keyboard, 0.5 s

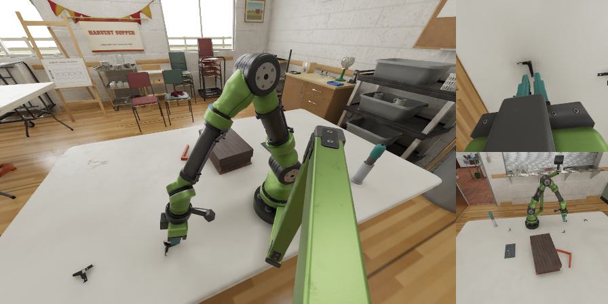R -167 517 233, -24 97 -6, -24 0 97, 12. Camera 561, 0 60 80, 100 0 0

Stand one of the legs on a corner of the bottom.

> a8 f24 s2
